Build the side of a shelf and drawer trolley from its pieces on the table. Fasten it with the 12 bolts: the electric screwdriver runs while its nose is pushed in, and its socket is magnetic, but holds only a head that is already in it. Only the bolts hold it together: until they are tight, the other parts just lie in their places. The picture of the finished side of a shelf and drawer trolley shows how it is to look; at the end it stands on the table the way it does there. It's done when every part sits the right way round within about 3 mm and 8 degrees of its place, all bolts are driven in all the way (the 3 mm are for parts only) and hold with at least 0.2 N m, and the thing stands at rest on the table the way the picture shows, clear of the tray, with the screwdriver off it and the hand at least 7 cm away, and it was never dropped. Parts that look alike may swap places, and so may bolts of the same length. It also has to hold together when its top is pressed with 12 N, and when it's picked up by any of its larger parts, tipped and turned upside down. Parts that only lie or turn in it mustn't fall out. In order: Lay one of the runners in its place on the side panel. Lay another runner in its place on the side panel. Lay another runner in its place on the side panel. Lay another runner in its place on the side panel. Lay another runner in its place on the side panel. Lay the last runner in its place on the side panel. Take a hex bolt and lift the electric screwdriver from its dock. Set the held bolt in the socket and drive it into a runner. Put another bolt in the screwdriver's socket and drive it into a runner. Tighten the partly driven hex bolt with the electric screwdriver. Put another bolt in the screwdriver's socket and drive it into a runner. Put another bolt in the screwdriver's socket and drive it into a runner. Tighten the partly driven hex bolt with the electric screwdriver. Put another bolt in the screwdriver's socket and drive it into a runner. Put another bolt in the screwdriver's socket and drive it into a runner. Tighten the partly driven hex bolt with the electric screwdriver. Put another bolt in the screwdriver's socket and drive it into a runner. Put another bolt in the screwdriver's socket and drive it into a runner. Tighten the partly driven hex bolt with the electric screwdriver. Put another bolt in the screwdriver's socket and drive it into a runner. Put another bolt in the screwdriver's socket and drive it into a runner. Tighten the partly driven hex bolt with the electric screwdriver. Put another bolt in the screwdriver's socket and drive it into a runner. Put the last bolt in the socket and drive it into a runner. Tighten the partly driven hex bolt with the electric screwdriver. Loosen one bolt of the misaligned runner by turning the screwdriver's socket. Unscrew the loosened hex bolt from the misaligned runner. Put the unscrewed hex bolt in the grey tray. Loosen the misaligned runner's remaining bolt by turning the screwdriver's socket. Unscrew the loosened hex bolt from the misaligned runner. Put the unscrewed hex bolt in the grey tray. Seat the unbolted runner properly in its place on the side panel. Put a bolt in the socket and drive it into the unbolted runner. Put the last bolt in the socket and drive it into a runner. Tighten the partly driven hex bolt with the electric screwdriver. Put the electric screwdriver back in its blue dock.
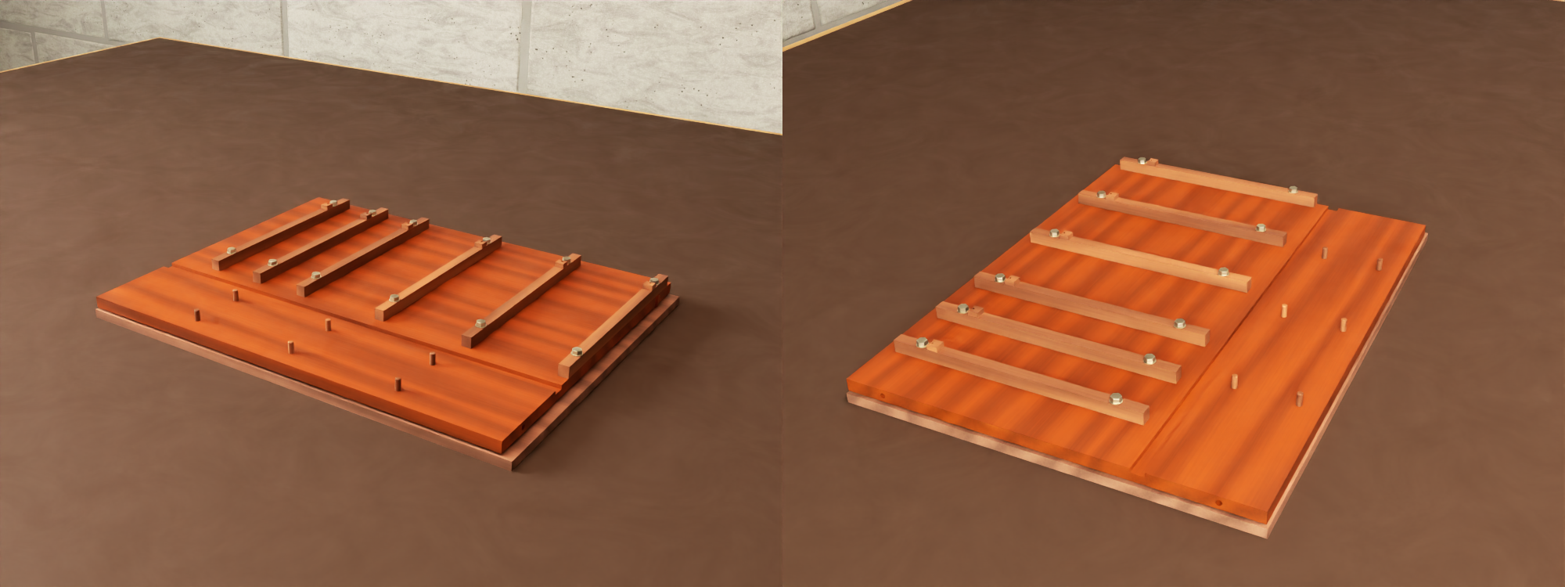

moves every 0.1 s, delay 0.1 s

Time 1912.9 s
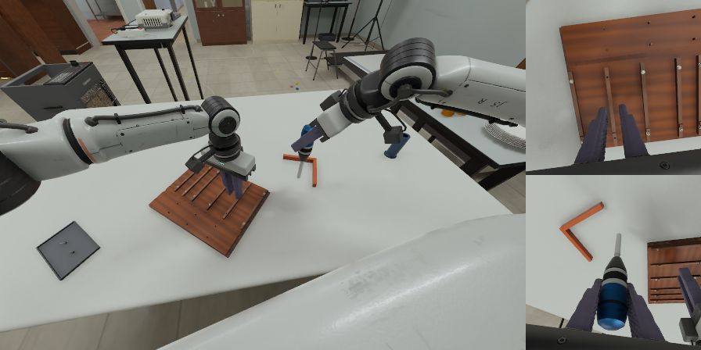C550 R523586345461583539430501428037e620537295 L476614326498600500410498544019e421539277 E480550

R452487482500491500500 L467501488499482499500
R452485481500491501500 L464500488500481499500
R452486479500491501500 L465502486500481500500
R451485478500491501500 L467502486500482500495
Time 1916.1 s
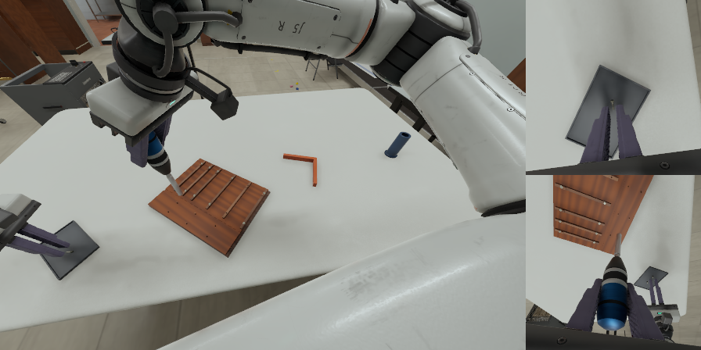C550 R445564311446583515473500404037e550521323 L365624282501600500507500400011e369539210 E480550

L500501500
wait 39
L500501499
L500504499
L500507500
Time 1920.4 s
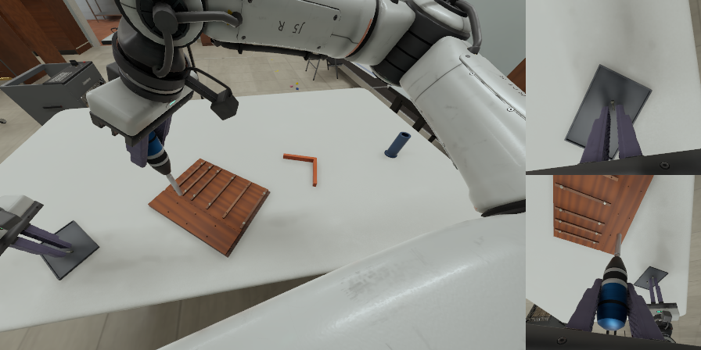C550 R445564311446583515473500404037e549521323 L365625282501600500506500400011e369540210 E480550

L500507500
L500504500
L500502500
L500501500500500500489
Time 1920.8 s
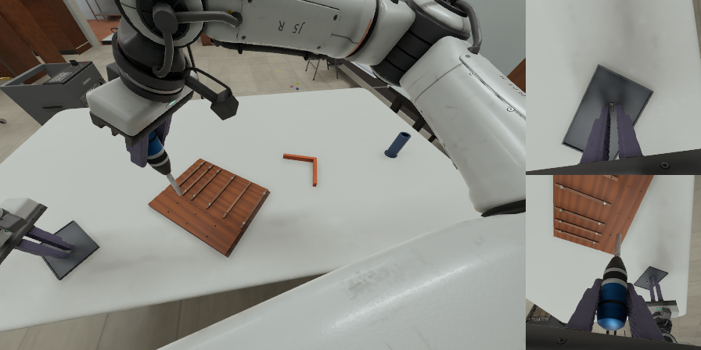C550 R445564311446583515473500404037e549521323 L365627282501600500506500400011e369541210 E480550

hold
hold
hold
hold
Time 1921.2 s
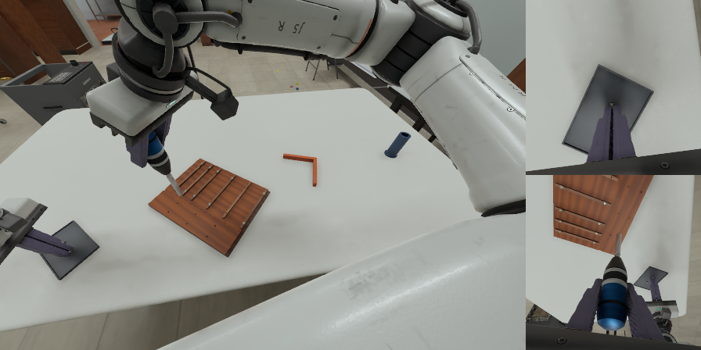C550 R445564311446583515473500404037e549521323 L365627282501600500506500400001e369541210 E480550

L500499499
L500496499
L500493500
L500492500
hold
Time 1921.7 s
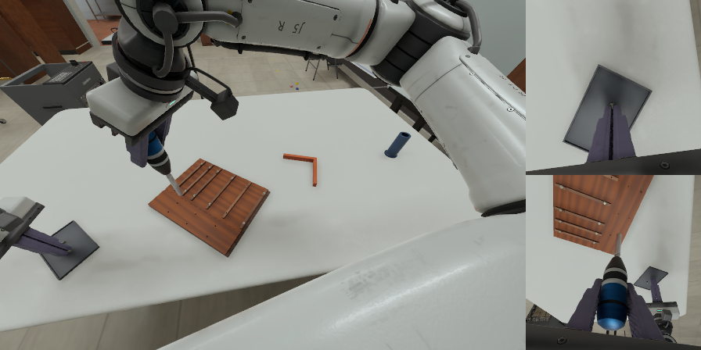C550 R445564311446583515473500404037e549521323 L365625282501600500506500400001e369540210 E480550

hold
hold
L500500500
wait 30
R500499499500499500500 L500495500
R499498498 L499487500
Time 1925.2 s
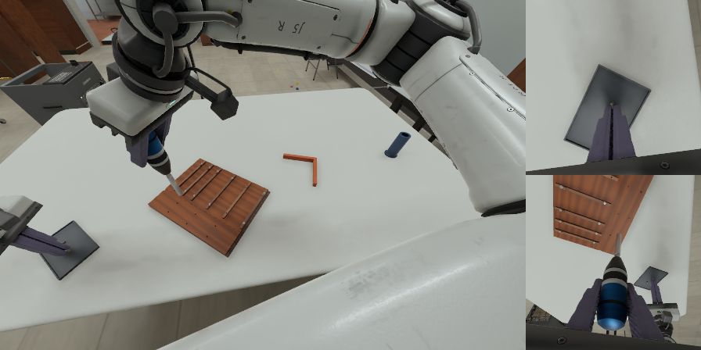C550 R445564311446583515473500404037e549521323 L365625282501600500506500400001e369540210 E480550

R499497497 L504478502500500497500e500491499
R498497497 L513472503499501493500
R498499497 L521477505499501489500
R499500497500499500500 L528489506499501486500
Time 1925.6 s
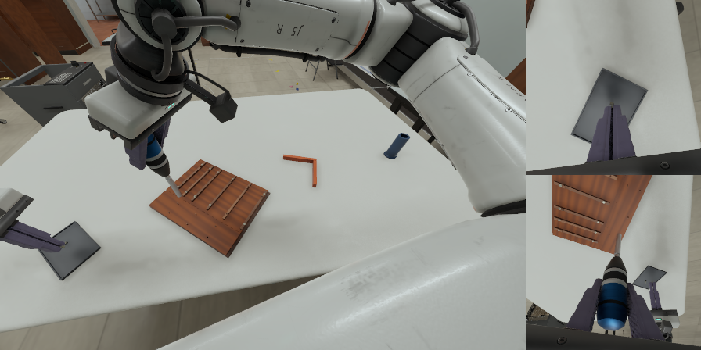C550 R444565311446583515474500403037e549521323 L367617282506600500506500400001e369538209 E480550

R498499497 L532495506499502483500
R498498497 L534497505499502482500
R497498496 L534497506499501482500
R497499496500499500500 L534497507499501482500
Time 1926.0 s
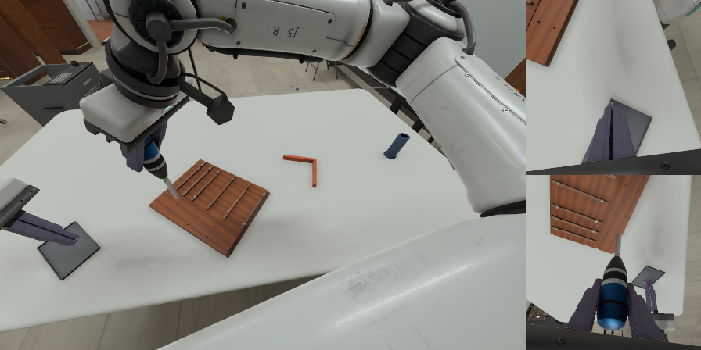C550 R443565309446583515475500403037e548521322 L380614285530595499503498400001e370540213 E480550

R497499496 L535496507499502482500e502504513
R497499496500499500500 L534496507499501483500
R497499496 L533495507499501483500
R496499495500499500500 L533495508500501482500
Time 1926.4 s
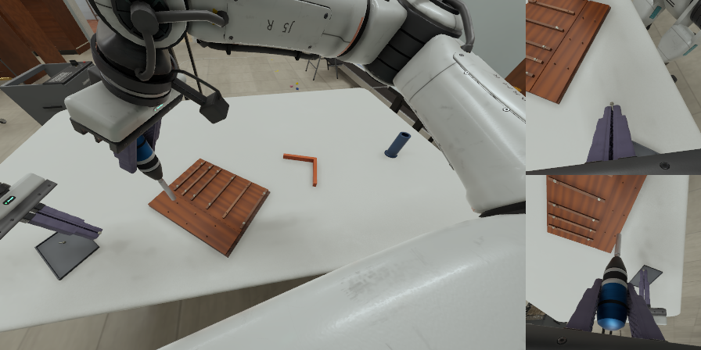C550 R442564307446583514476500403037e546520322 L395611289554584497500496400001e371541219 E480550

R496501495 L532495508500501482500
R496501495500499500500 L532494507500501482500
R497500495 L531495506500501483500
R497500495 L531495507500501483500
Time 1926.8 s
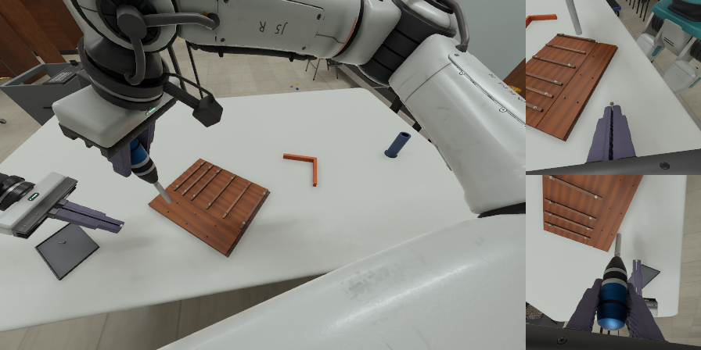C550 R440564305446583513477501403037e544520321 L409610293575566496497496400001e372547224 E480550

R497500496500499500500 L531494508500501482500
R498501497 L530494508499501482500
R499502498 L530494508500500483500e509524510
R500503499 L531493506500500483500e510529506
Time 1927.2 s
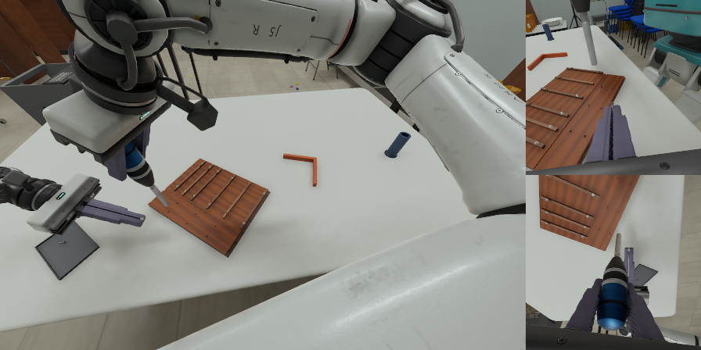C550 R439565304446583513478501402037e542520321 L423608296590544494495497400001e376554230 E480550

R500503499 L529493505500500483500e511530505
R500502500 L526494506500500485500
R499502500 L520495505500500488500e511522505
R499502499 L514497503500500491500
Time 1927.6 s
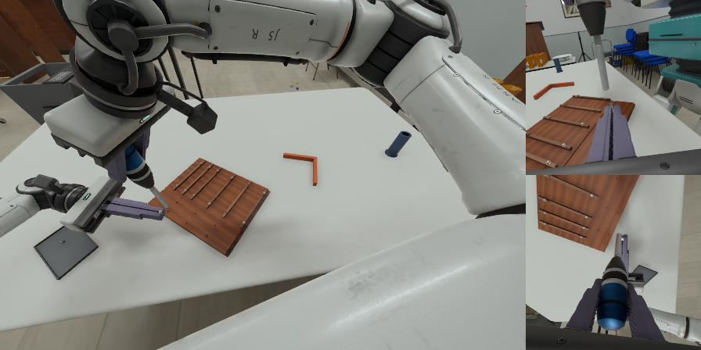C550 R438566303446583513478500402037e542520321 L436605299598520494494499400001e380565234 E480550

R500503498 L507499501500500495500
R500502499
R500501499
L500500500
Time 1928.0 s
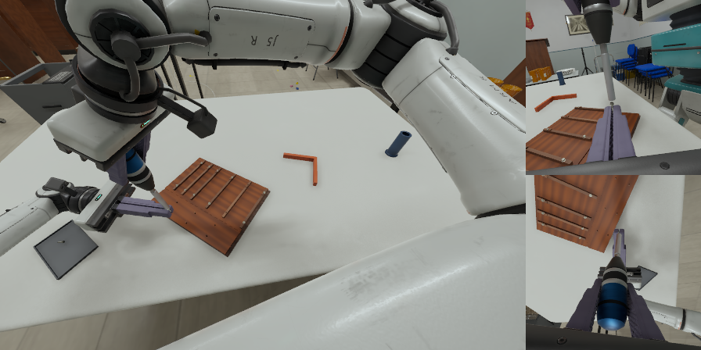C550 R438567303446583513478500402037e542521321 L440604301599511494494500400001e383570235 E480550

hold
hold
hold
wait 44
Re499507502
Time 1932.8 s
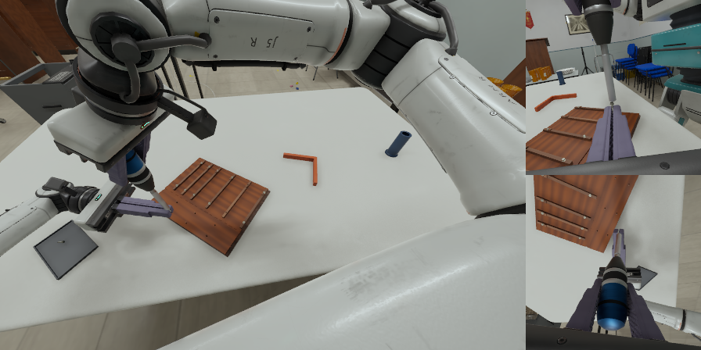C550 R438567303446583513478500402037e542521321 L440604301599512494494500400001e383570235 E480550

Re497515503
Re496517502
R499500501
hold
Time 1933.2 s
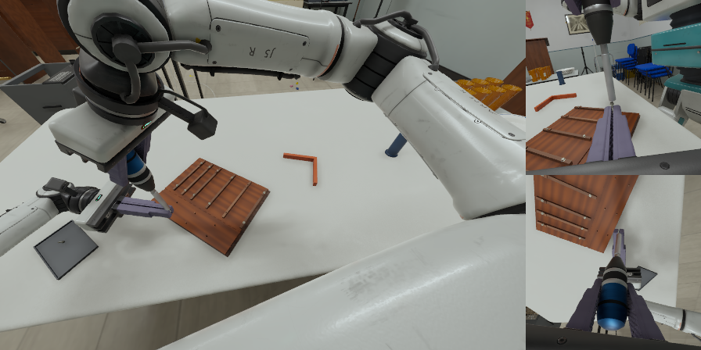C550 R438567303446583512478500402037e540526322 L440604300599512494494500400001e383570235 E480550

R500500501500501500500
R501501501500503500500
R501501501500505500500
R500501501500508500500
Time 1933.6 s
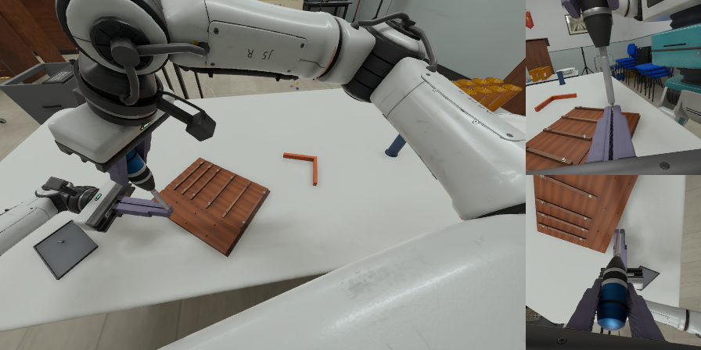C550 R438568303446583514475500403037e540527322 L440604301599512494494500400001e383570235 E480550

R501500501500513500500
R502499502500517500500
R502499502500518500500
R502499503500518500500
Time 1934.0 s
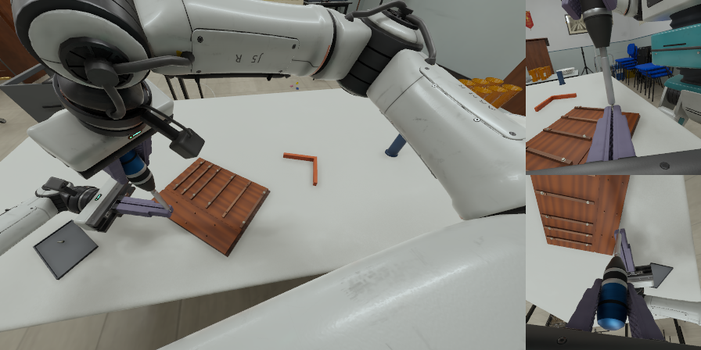C550 R438568304450583525455500411037e537524320 L440604301599512494494500400001e383570235 E480550

R502499503500518499500
R503499502500519499500
R503500502500519500500
R503500502500518500500
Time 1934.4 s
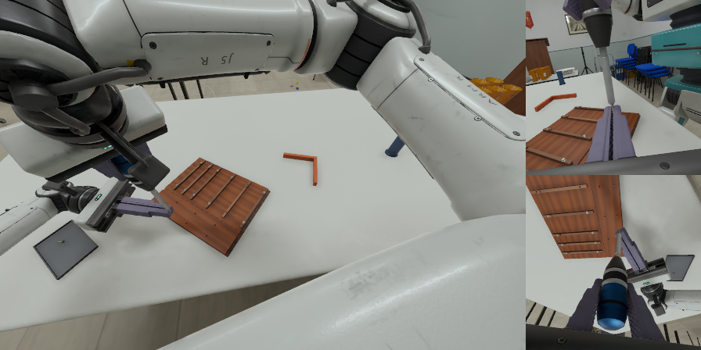C550 R439568305460583539431501427037e530519317 L440604301599512494494500400001e383570235 E480550

R503499502500518500500e482497491
R503499501500518500500
R503500501500519499500
R504500501500519499500e483491487
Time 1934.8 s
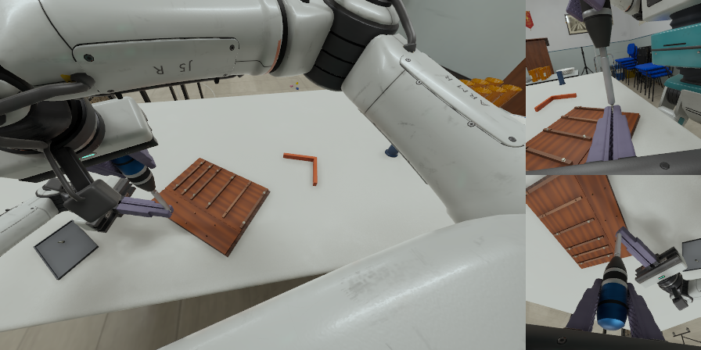C550 R441568305472583548414500450037e522518313 L440604301599512494494500400001e383570235 E480550

R504500500500518500500
R504500500500518500500
R503499500500518499500
R503499500500518499500
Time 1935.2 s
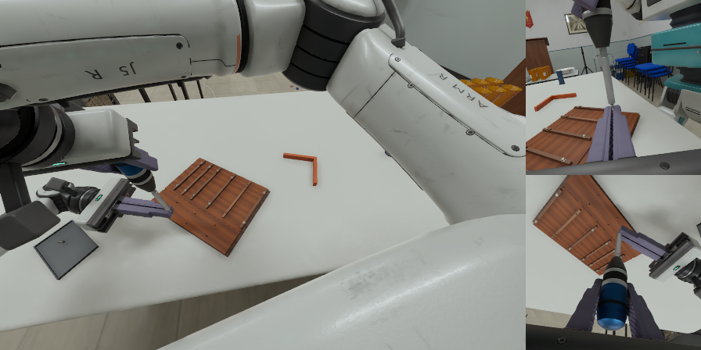C550 R442568305487583554403500477037e515515307 L440604300599512494494500400001e383570235 E480550

R503500500500515500500
R503500500500510500500
R501499500500499500500e502493498
R499499499500490499500e510487502
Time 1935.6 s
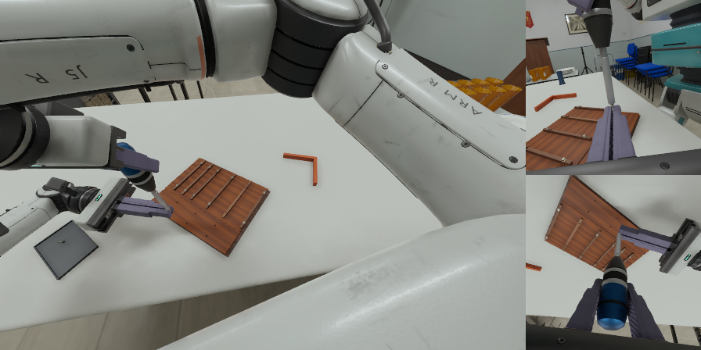C550 R443568305497583556400500495037e510515302 L440604301599512494494500400001e383570235 E480550

R500499499500492499500
hold
hold
hold
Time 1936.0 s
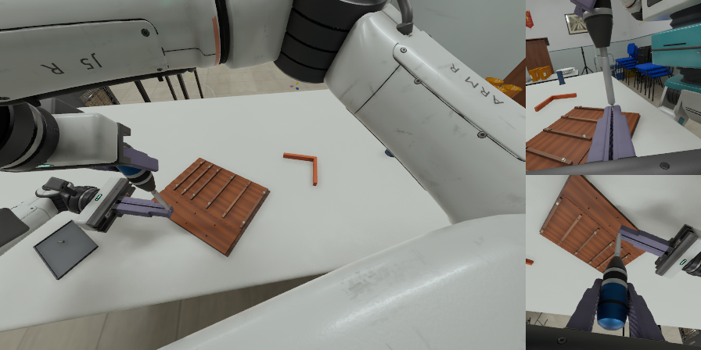C550 R442568305492583556401500486037e512511303 L440604301599512494494500400001e383570235 E480550

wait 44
R501499500
R501497499500500500500e502492498
R501497499500499500500
R501498500500498500500e504491499
R500500501500496500500
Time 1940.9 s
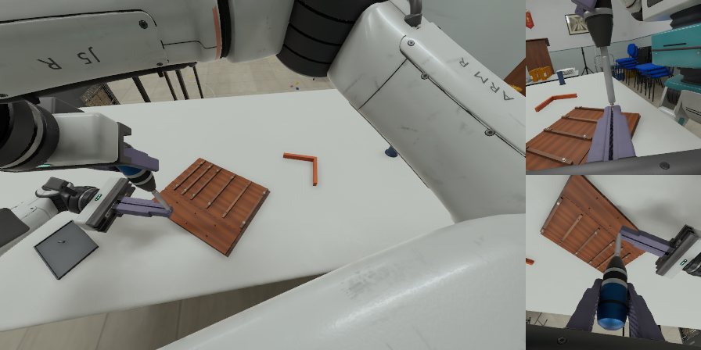C550 R443568305492583556401500486037e513510303 L440604301599512494494501400001e383570235 E480550

R499501500500494500500
R498501499500490500500
R497500499500485500500
R497500499500482500500
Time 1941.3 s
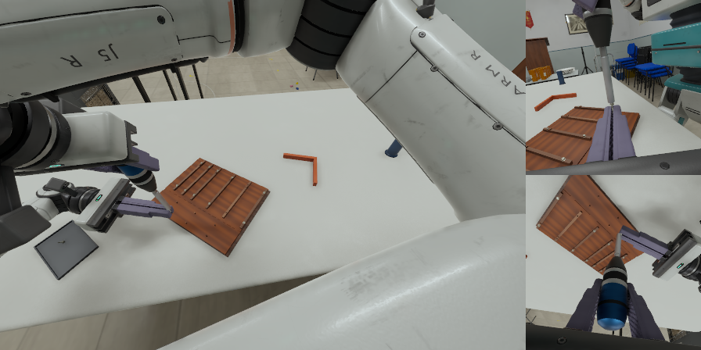C550 R442569305486583555403500476037e516508305 L440604301599512494494500400001e383570235 E480550

R497500499500481500500
R497500498500482500500
R497500498500482499500
R497500497500481499500
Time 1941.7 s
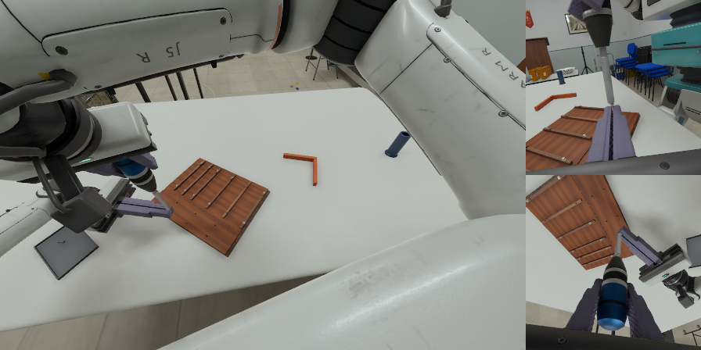C550 R441569305471582549414500449037e523509310 L440604301599512494494500400001e383570235 E480550

R498500497500481500500
R498500498500482500500
R498500498499482499500
R498500498500482499500
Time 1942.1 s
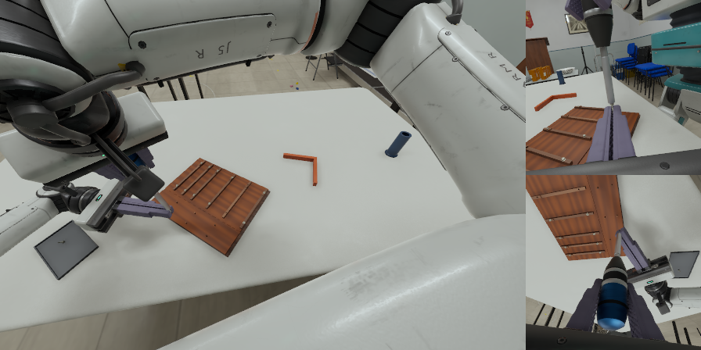C550 R440568305459582539432501427037e531512315 L440604301599512494494500400001e383570235 E480550

R499500497500482500500
R499500497500481500500
R499501497500481500500
R499501497500482500500
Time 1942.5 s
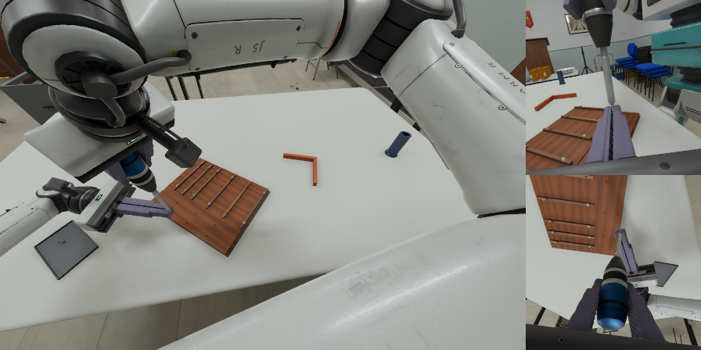C550 R439568304449582526456501410037e538516319 L440604301599512494494500400001e383570235 E480550

R499500497500482499500
R499500497500483499500 L500498500500500499500
R500500498500486500500 L500499500
R501500499500495500500
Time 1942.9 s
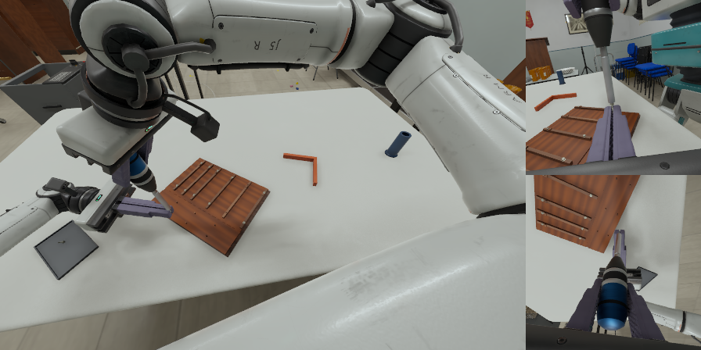C550 R438568303445583511482501402037e543521321 L440604301599512494494500400001e383570235 E480550

R501500502500507500500
R500500502501510500500
hold
R500500500500501500500
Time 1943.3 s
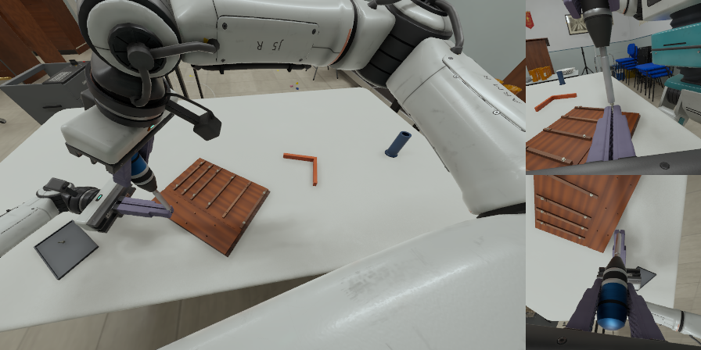C550 R439568303445582512479501402037e543520321 L440604301599512494494500400001e383570235 E480550

hold
R500500500
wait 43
R500499500
R500497500
R499496500
